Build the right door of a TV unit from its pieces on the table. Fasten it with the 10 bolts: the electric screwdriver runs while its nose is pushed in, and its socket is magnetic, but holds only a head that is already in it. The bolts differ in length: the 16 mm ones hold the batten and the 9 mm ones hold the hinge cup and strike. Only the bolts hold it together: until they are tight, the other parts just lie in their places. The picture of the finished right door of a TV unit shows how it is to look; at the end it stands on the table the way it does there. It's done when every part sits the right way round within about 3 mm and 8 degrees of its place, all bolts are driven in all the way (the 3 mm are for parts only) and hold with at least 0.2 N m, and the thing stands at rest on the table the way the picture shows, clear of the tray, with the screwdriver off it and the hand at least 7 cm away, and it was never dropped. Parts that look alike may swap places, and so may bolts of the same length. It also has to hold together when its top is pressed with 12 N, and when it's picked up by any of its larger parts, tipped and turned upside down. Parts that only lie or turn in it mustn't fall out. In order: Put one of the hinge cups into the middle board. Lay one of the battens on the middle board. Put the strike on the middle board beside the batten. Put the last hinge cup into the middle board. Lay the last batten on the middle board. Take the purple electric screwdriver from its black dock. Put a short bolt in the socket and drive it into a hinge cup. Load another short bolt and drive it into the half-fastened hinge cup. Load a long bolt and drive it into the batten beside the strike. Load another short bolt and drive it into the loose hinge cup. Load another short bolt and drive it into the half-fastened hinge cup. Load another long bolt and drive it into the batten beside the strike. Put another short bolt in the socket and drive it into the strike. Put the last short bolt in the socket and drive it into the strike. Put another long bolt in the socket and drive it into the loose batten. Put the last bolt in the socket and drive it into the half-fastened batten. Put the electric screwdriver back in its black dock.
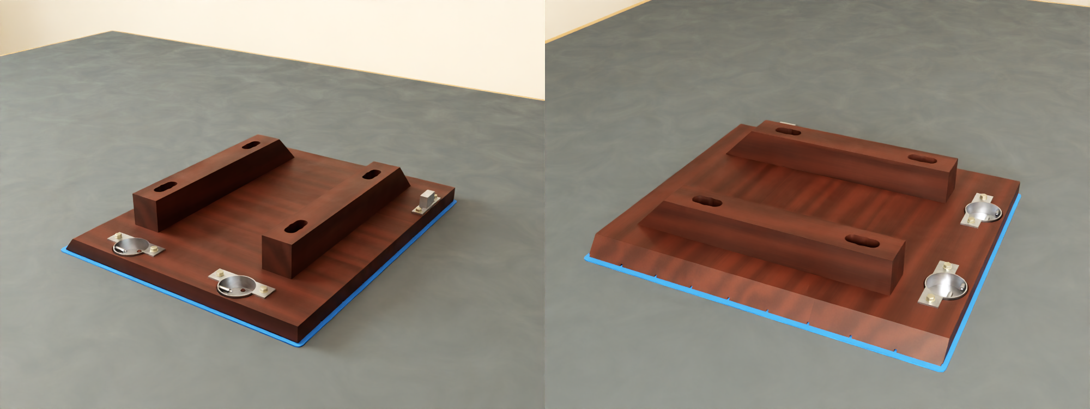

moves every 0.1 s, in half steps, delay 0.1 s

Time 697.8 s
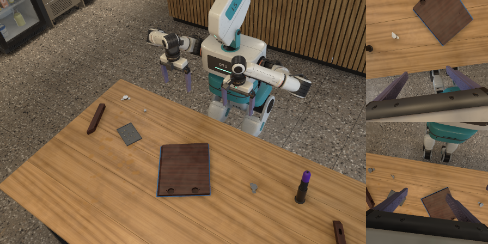C547 R464789579501600500582500443128e437757640 L535803544500600499418500557128e602769539

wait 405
R500494500 L500494500
R500482500e500482500 L500482500e500482500
R500468500e498466500 L500468500e500466500
R500456500e498452501 L500456500e502452499
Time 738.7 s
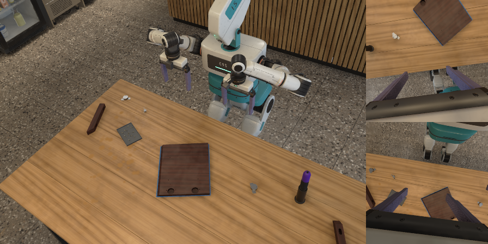C547 R464786579501600500582500443128e438755640 L535800543500600500418500557128e602768539

R500448500e498444501 L500448500e500446500
R500440500e498438500 L500440500e500438498
R500438500e494436499 L500438500e501436496
R500440500e490436498 L500440500e501438494
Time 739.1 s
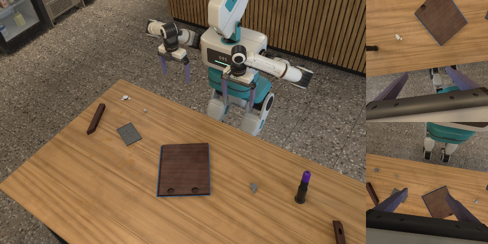C547 R464774579501600500582499443128e439744641 L535788544500600500418500557128e602756540

R500448500e486440497 L500448500e502444490
R500460498e484448496 L500460500e503452488
R500474498e483462496 L500474500e503466488
R500488500e484478496 L500490500
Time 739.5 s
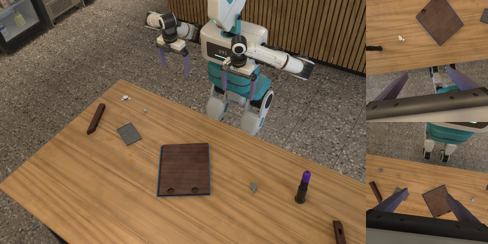C547 R464764579501600500582499443128e439733641 L535777544500600499418500557128e601745540

hold
L500500500
hold
hold
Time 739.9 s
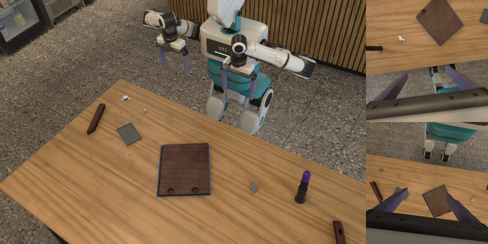C547 R464763579501600500582500443128e437730640 L535776544500600499418500557128e602742539

hold
B500500501
R503500497 L502500499 B499500506
R509500490500496500500 L513500499500496500500 B497500516
R516500483500494500500 L525500498500494500500 B495500527
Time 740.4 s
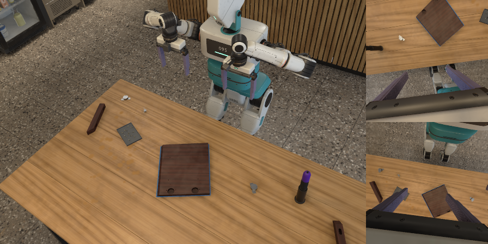C547 R464763579501600500582499443128e438730640 L536776544500600499418500557128e603742540

R524498477500492500500 L533498498500492500500 B494500537
R527498476500492500500 L535498500500492500500e535500510 B493500547
R526500479500492500500 L533500500500492500500 B491499555
R525500483500492502500 L532500504500492500500e532500514 B489499562
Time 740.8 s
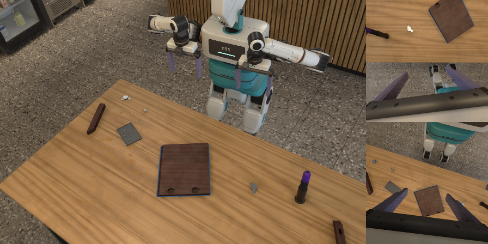C547 R479763568501600501591499457128e446730626 L556776546500600499409500542128e622743551

R524500485498492501500 L527498507500492500500 B489499568
R523500489498494500500 L525498506500494500500e521498515 B488499573
R517500490500496500500 L520500503500496500500 B488499576
R514498495500496500500 L513500505500496500500 B487499577
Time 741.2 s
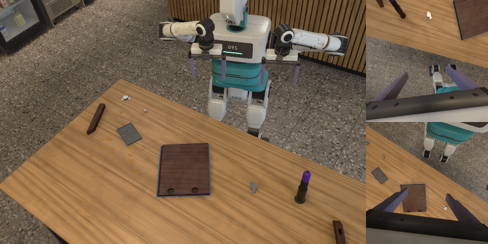C547 R506763558501600500598500482128e461730608 L586776556500600499401500517128e649743577

R509498498 L509500504 B487499577
B488500576
L498498500 B488500573
R494500501 L495500497 B489499569
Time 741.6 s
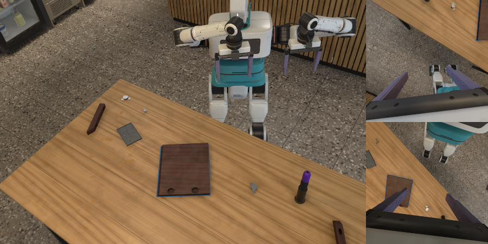C547 R534763557500600501600500508128e479730594 L612776575500600499400500492128e668744611

R487500501500502500500 L489500493500502500500 B490499563
R479500501500504500500 L484498490500504498500 B491499556
R478502499500506500500 L483500486500506498500 B492500547
R473500500500508498500 L480500481500508500500e488500474 B494500538
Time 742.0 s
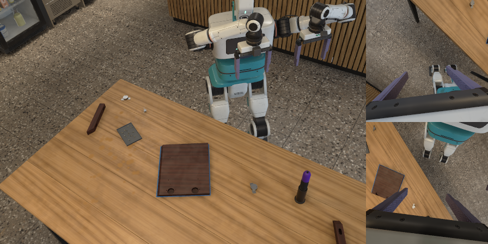C547 R555763561500600501596500527128e493730584 L628776594501600500404500472128e676743642

R471500499500508498500 L478500478500508500500 B495500529
R468500496500508500500 L477500476500508500500 B497500519
R466500498500508500500 L475500475500508500500e485500468
R466500498500508500500 L477500476500508500500 B507500503
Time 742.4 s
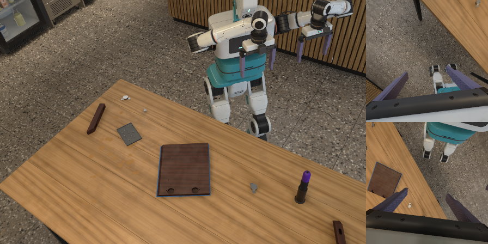C547 R557763563500600500596499529128e493730582 L629776597500600499404500470128e675742646

R474500496500506500500 L482502481500506500500 B520500504
L494502490 B534500508
R505504495 L505504497 B546500512
R509502496502498500500 L508502502502498500500 B554501514
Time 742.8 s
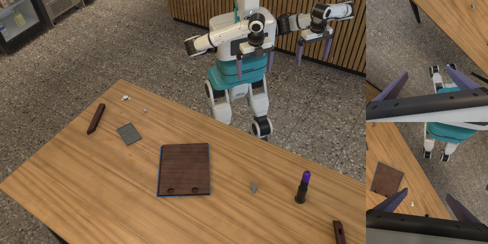C547 R557763552501600500596499527128e494731568 L630776585501600499404500473128e677742632

R509502498 L505500503 B558501514
L503500503500498500500 B557501514
B551501513
R498498501 L498498501 B541500511
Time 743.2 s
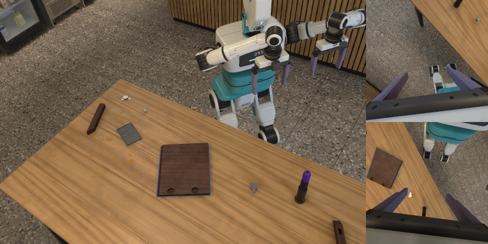C547 R568763531501600501595499532128e504731547 L640776567500600500405500468128e683743618

R495496503 L496498499500502500500 B529500507
R489496503500502500500 L493498496 B515500503
R487498503498504500500 L491498494500504500500 B504500498
R483498502498504500500 L487498493498504500500 B501500490
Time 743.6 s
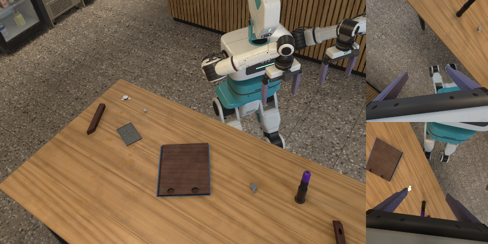C547 R574763518500600501594499533128e508731533 L645776555500600500406500467128e687742606

R475498500500506500500 L483500486498506500500 B504500479
R470502495500508500500e472496506 L479502474500508500500 B508500468
R466504496500508500500 L476502472502510500500 B511500458
R465500502500508500500 L473500477500510500500 B514499449
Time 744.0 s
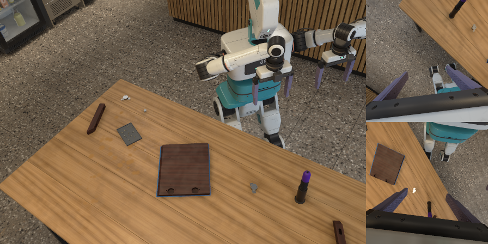C547 R563763516500600500597500523128e499731535 L638776546500600500403500477128e684742594

R468498503500508500500 L474498481498508500500 B516499442
R473500502502508500500e475498508 L477500484500506500500 B517499436
R476500505502508500500 L481500487500506500500 B518499430
R480498507500506500500 L482500489498506500500 B518499426
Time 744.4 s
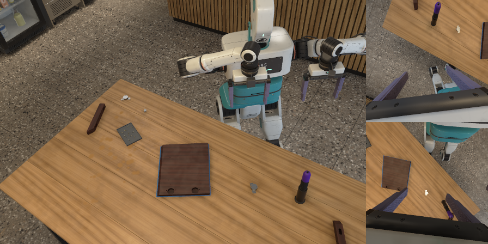C547 R539763512500600500600500500128e480731543 L618776524500600500400500500128e673740562

R482500506500504500500 L483500492498504500500 B519499423
R488500505 L488500497500502500500 B520498422
R493500502500502500500 L492500498500502500500 B520498423
B519499425
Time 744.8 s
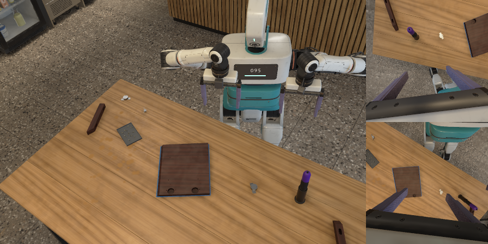C547 R511763514501600500596499473128e461731558 L590776504500600500404500527128e653740528

R502500500 L504500501 B518499428
R509500496500498500500 L510500502500498500500 B517499433
R510500492500496500500 L514500501500496500500 B515499439
R513500489502494500500 L518500502500496500500 B513499446
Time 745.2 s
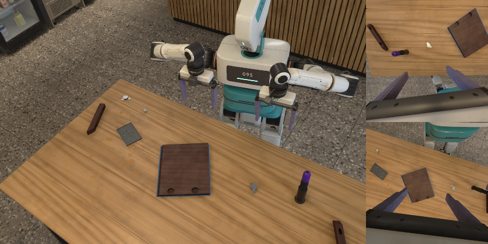C547 R489763520501600500588499452128e450731574 L564776493500600500412500548128e631740502

R515498487500494500500 L522498501500494502500 B511499454
R519498482500494500500 L525498498500492502500 B509500464
R522500478500492500500 L529500499500492500500 B507500474
R525500475500492502500 L533500498500492500500 B504500484
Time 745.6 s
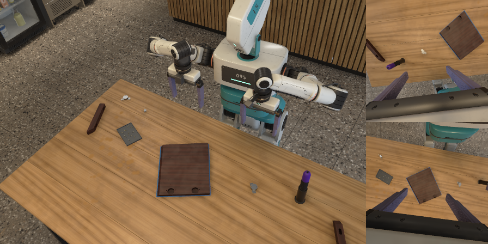C547 R478763524501600500582499443128e447731582 L550776489500600499417500556128e618741489

R525500475500492502500 L535500498500492500500
R524500479500492500500 L533500498500492500500
R518500484500492500500 L525500498500494500500
R509500490 L513500499500496498500
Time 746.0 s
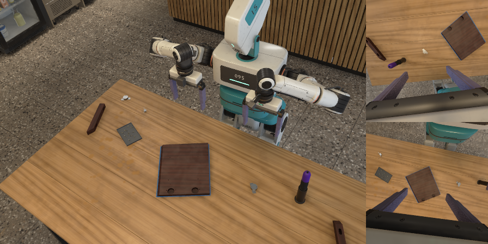C547 R481763520501600500584500446128e450730579 L554776488499600499415500553128e621743487

L504500501
L502500500
R500500498
hold
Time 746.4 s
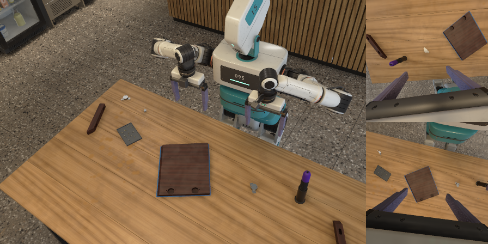C547 R482763519501600500585500448128e452730578 L556776488500600499414501552128e622743487

hold
hold
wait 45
L500506500500498500460
L497526495500494500500e510500502
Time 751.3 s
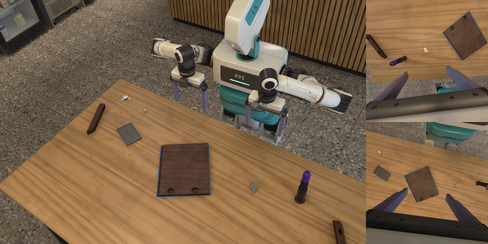C547 R482763518501600500585500448128e452730577 L556776488500600499414501552128e622743487

L494550490500488500460e517498506
L491572486500482500500e519502505
L490588483500478500460
L492598484500476502460
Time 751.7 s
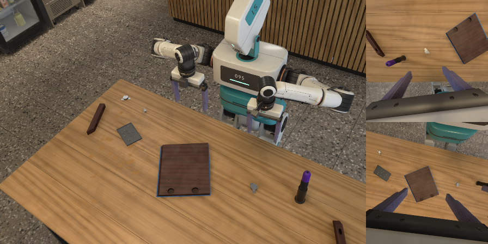C547 R482763518501600500585500448128e452730577 L555787486501600500410501544092e625743488

L494600484500476502475e513534491
L493600486500476502500
L490600483500474500500
L491598479500474500500
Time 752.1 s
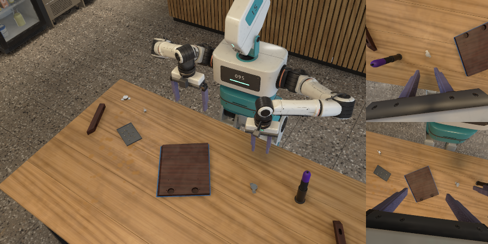C547 R482763518501600500585500448128e452730577 L553809482500600500404501527048e627751485

L491596479500476502500
L492596484500476502500
L491598486500476500500
L488600483500476502500
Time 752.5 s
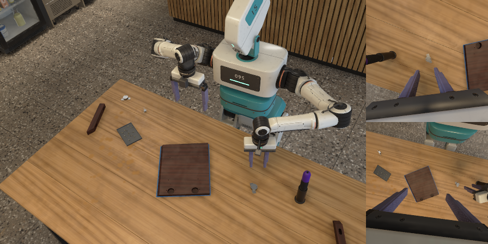C547 R482763518501600500585500448128e452730577 L551831478501600500400501507048e625759482

L490600483498476501500
L495594488498480500500
L495582495500486502500
L495566497e489522495
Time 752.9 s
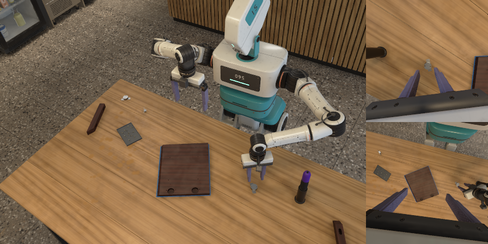C547 R482763518501600500585500448128e452730577 L549853475501600500400501490048e621768480

Re500500500 L496546499500498502500
L498522500e494506499
hold
L498496500
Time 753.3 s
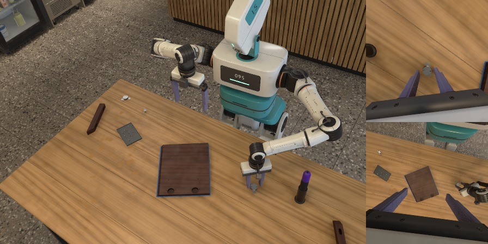C547 R482763518501600500585500448128e451729578 L548863475500600500401500487048e619772479

hold
hold
hold
hold
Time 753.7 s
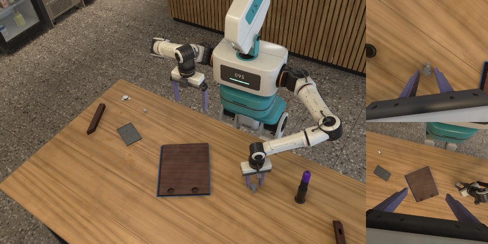C547 R482763518501600500585500448128e451729578 L548863475500600500401500487048e619772479

L500500500
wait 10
L500502500
L500510500
L501520502
L501526502
L500524502
